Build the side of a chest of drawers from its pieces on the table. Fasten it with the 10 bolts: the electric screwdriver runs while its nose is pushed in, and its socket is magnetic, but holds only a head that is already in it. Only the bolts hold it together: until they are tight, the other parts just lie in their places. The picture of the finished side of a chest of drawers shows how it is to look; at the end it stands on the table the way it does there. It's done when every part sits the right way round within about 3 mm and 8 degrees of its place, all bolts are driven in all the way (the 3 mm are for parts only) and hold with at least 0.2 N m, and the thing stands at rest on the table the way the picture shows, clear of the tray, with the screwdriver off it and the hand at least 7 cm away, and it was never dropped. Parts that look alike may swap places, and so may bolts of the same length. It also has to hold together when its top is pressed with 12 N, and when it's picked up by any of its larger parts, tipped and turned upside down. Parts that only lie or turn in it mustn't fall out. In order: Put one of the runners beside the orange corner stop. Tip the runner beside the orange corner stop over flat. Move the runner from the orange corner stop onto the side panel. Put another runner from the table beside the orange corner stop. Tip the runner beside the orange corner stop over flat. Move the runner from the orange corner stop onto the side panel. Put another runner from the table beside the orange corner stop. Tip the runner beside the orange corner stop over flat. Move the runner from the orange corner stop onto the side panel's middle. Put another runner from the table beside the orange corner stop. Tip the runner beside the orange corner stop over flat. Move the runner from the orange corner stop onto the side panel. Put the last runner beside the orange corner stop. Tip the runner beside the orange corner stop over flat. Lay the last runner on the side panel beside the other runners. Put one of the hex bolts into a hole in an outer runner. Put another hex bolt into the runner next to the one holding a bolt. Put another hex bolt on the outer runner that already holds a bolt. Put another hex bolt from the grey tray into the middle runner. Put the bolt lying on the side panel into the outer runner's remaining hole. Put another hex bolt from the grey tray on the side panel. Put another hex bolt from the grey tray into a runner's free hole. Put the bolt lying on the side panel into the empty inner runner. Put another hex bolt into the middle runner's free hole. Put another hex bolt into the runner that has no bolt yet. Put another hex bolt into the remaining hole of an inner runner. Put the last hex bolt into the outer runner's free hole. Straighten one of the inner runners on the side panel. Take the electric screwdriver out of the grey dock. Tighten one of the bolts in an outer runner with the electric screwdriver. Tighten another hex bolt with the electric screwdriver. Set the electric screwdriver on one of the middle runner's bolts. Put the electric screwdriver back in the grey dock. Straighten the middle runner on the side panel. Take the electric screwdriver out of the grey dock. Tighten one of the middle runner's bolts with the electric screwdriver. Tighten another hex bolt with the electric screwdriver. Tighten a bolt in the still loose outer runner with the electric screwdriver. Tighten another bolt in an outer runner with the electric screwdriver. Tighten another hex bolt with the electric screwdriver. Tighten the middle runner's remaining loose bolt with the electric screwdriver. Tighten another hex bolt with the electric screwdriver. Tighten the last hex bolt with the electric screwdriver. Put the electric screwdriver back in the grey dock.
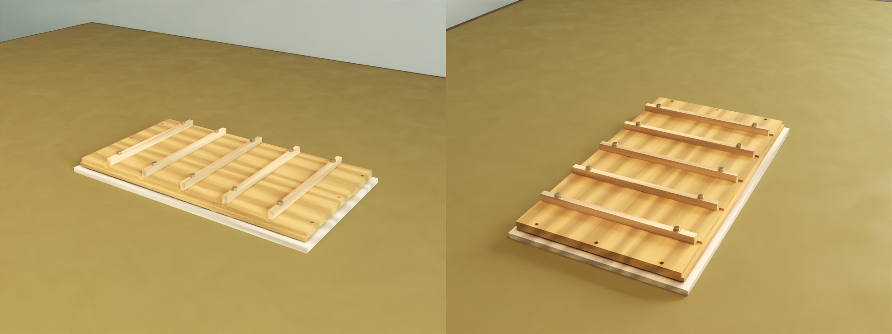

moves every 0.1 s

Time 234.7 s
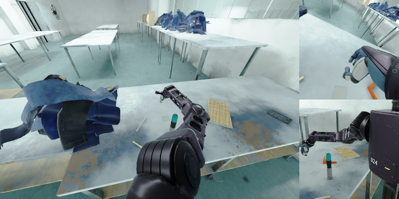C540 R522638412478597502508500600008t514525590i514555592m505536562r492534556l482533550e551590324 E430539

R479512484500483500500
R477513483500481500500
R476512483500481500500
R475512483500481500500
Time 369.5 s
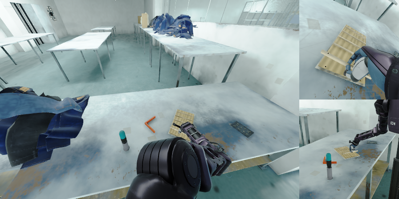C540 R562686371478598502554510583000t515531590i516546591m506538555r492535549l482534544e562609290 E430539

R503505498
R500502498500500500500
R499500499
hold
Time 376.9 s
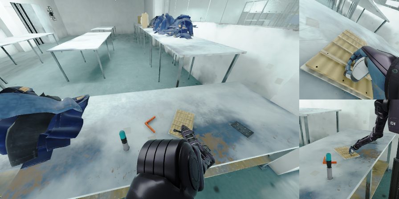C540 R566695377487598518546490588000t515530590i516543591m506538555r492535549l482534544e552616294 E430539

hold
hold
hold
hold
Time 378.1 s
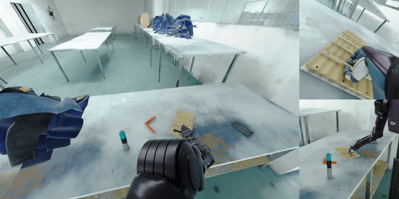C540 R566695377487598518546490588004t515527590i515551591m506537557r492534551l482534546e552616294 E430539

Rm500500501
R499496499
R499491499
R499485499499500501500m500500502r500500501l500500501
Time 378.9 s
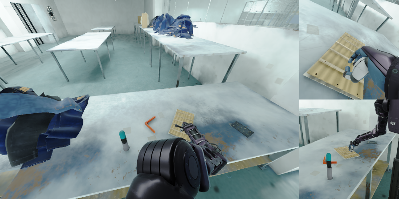C540 R566685377482598512546497589005t515527590i515552592m506537561r492534554l482533550e560611291 E430539

R499487500497500503500r500500501
R499493500m500500501
hold
hold
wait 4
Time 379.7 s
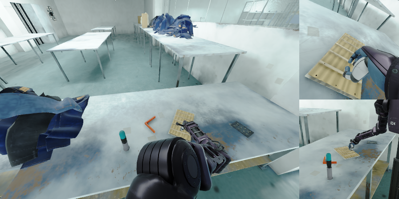C540 R566682377480597510546500589004t515527591i515552592m506537562r492534555l482533550e562608292 E430539

hold
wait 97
B498499500
B493495498
R499499499 B484489495
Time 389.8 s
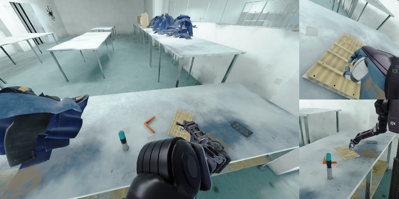C540 R567682378480597511546500589004t515527591i515552592m506537562r492534555l482533550e563608292 E430539

B475484493
B466479491
B459474489
B454470488
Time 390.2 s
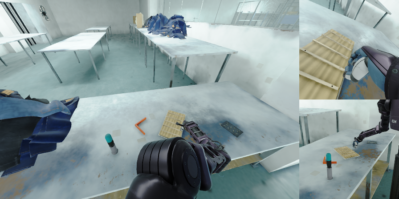C540 R567682378480597510546500589004t515527591i515552592m506537562r492534555l482533550e560608291 E430539

B450467487
B447465485
B444464484
B444465485
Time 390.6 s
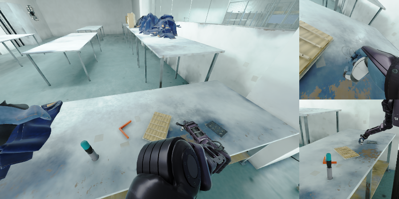C540 R566682377480597510546500589004t515527591i515552592m506537562r492534555l482533550e559608291 E430539

B445465486
B448466486
B453469487
B459474489
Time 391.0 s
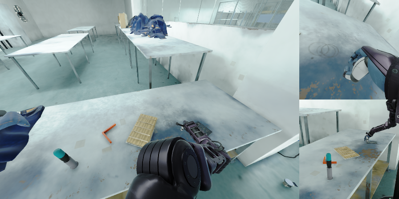C540 R566682377480597510546500589004t515527591i515552592m506537562r492534555l482533550e558608291 E430539

B466478491
B473483492
B482488495
B490494498
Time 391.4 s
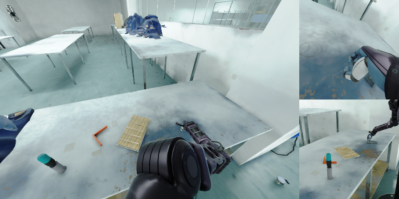C540 R565682377480597510546500589004t515527591i515552592m506537562r492534555l482533550e560609291 E430539

B495496499
B492493497
B484487495
B476480493
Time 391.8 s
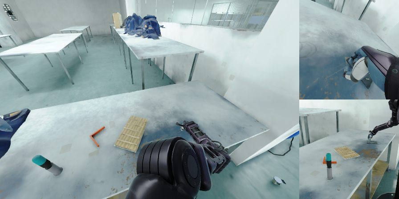C540 R568682378481598510546500589004t515527591i515552592m506537562r492534555l482533550e563608292 E430539

B468473491
B461467489
B456464487
B452461486
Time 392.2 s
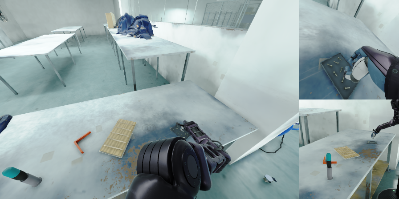C540 R567682377480597510546500589004t515527591i515552592m506537562r492534555l482533550e559608291 E430539

B451459485
B449457485
B449458485
B450460485
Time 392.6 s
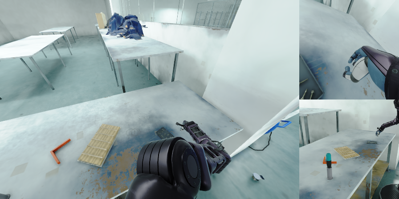C540 R566682377480597510546500589004t515527591i515552592m506537562r492534555l482533550e559608290 E430539

B453462486
B458465488
B465470490
B472476492
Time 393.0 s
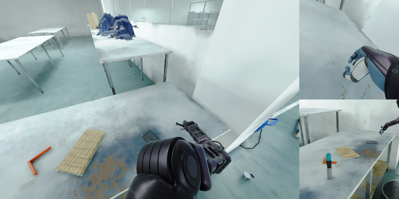C540 R565682377480597510546500589004t515527591i515552592m506537562r492534555l482533550e559609290 E430539

B479482494
B486489496
hold
hold
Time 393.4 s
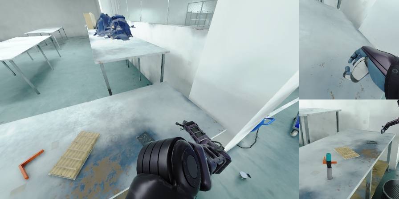C540 R565682377480597510546500589004t515527591i515552592m506537562r492534555l482533550e561609291 E430539

hold
hold
hold
hold
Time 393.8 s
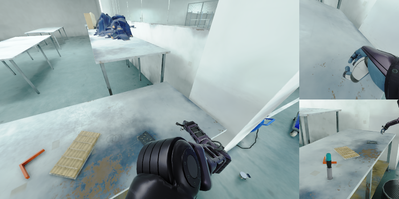C540 R566682377480597510546500589004t515527591i515552592m506537562r492534555l482533550e562608291 E430539

hold
hold
hold
hold
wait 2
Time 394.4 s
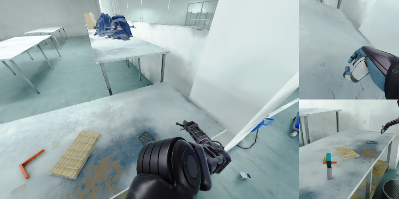C540 R566682377480597510546500589004t515527591i515552592m506537562r492534555l482533550e562608291 E430539

hold
R499498499e502502499
Re505506498
Re507508496
R499499499e508509496
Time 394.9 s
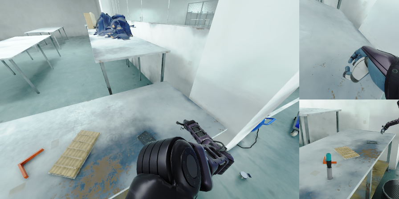C540 R566679377480597510546500589004t515527591i515552592m506537562r492534555l482533550e564607290 E430539

Re508511496
Re509511496
Re509511497
Re508511497
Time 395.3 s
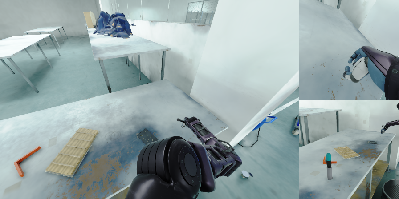C540 R566671377480597510546500589004t515527591i515552592m506537562r492534555l482533550e568604288 E430539

Re506510498
hold
R498500499e504506500
hold
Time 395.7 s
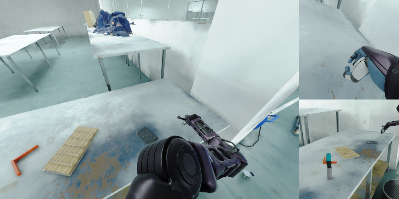C540 R566666377480597510546500589004t515527591i515552592m506537562r492534555l482533550e570602287 E430539

hold
R499499500
hold
hold
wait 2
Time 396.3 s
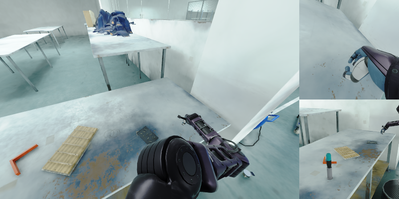C540 R566664377480597510546500589004t515527591i515552592m506537562r492534555l482533550e570601287 E430539

hold
R498500499t500499500i500501500
R490499498500497500500
R479499496500494500500
R470499495500491500500
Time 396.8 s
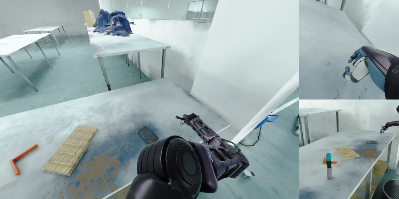C540 R562664377480597510542500591006t515526591i515553592m506537562r492534555l482533550e570601286 E430539

R464500494500489500500
R458501493500487500500
R454502492500486500500
R452502493500485500500
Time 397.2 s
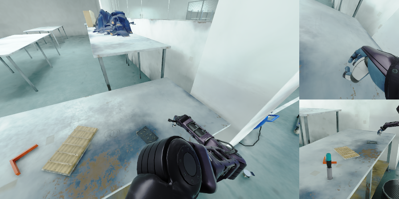C540 R543665374478598505523500597006t515526591i515553592m506537562r492534555l482533550e569603286 E430539

R451501493500485500500
R451500492500485500500
R453499491500485500500
R452500492500484500500
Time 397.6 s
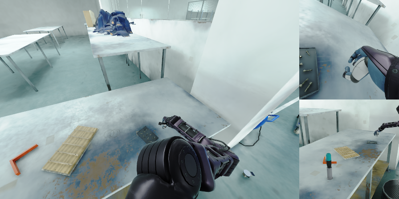C540 R523665370478598501501499600006t515526591i515553592m506537562r492534555l482533550e566605289 E430539

R452502493499485500500
R453502493499486501500e492502519
R453502493500486501500
R460504493500488500500
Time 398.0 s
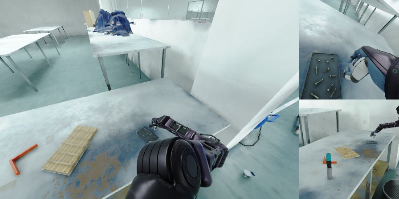C540 R504665367478597496481500598006t515526591i515553592m506537562r492534555l482533550e563606295 E430539

R467507494500490500500
R477510496500493500500
R485513498500495500500
R492514499
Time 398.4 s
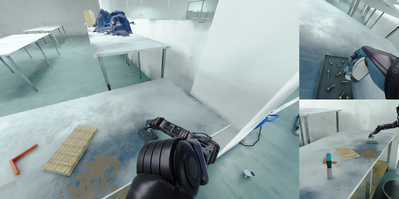C540 R496669366479598494472500596006t515526591i515553592m506537562r492534555l482533550e558609299 E430539

R497514499
R499512499
R499509499
R499506499
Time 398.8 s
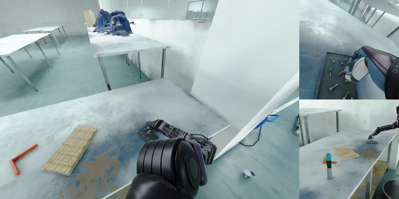C540 R496674366479598494472500596006t515526591i515553592m506537562r492534555l482533550e556611299 E430539

hold
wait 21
R498500500t500501500i500499500
R495502500500502500500
R491504500500505500500
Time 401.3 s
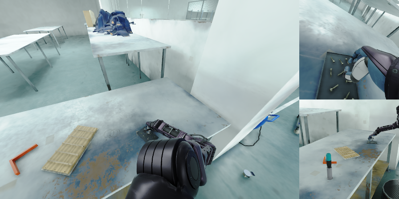C540 R495675366479597494473500596005t515527591i515552592m506537562r492534555l482533550e555612299 E430539

R489505501500507500500
R489506502500508500500
R490506502500507500500
R491506501500505500500
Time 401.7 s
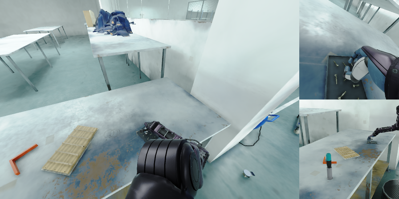C540 R491678367478597496483500599004t515527591i515552592m506537562r492534555l482533550e548618296 E430539

R495506500
R497505499500501499500
R499503499
R499502499
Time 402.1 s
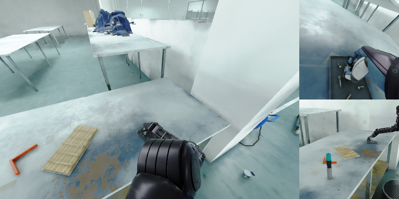C540 R490680367478598496485500599004t515527591i515552592m506537562r492534555l482533550e546620296 E430539

hold
hold
Rt499499500
hold
Ri499501500
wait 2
Rt500504500i501496500
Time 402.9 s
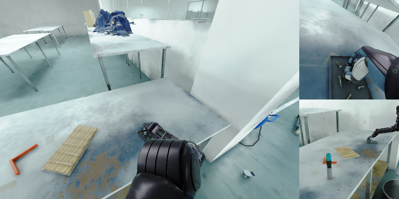C540 R490680367478598496485500599004t515527590i515552591m506537562r492534555l482533550e546620296 E430539

R499501500
Ri500495500
R499501499t500502501i500496501
Rt500502501i500496501
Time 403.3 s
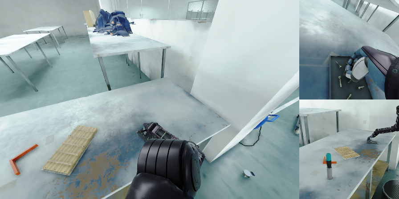C540 R489680367478598496485500599000t515531590i516547591m506537562r492534555l482533550e546620296 E430539

Rt500502501i501496500
Rt500503500
Rt500499500i500499500
Rt500501499i500498499m500500498r500500499l500500499
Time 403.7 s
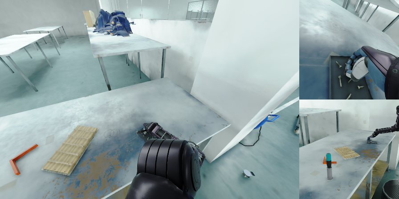C540 R489680367478598496485500599000t515532590i516544592m506537562r492534555l482533550e546620296 E430539

Rm500500497r500500497l500500498
Rt500502499i500498499
Rm500500497r500500498l500500498
Rr500500498
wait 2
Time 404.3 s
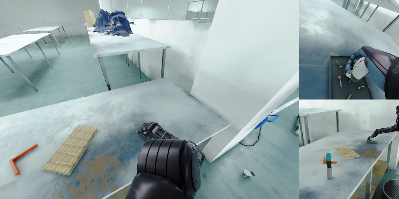C540 R489680367478598496485500599000t515532590i516544591m506537558r492534552l482533547e546620296 E430539

Re493507492
R499498499t500501500
R499494498
R499487499
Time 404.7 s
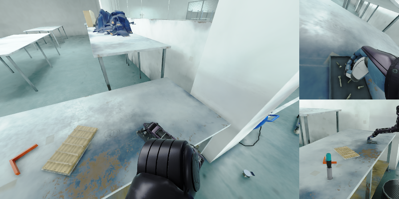C540 R490679367479598496485501599000t515532590i516543591m506537558r492534551l482533547e545622294 E430539

R499481500r500500501
R500476500i500499500
R500473500m500500501
R499473501
